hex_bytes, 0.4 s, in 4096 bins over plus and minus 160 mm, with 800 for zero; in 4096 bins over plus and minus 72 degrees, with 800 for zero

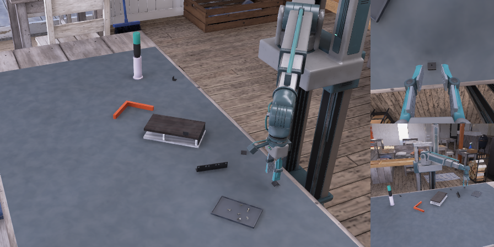R 326 1041 1334, 0 100 -1, -35 1 94, 35. Base. Camera 1097, 1 54 84, 100 -2 0

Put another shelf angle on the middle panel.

8057F693A800800800AF7800800800
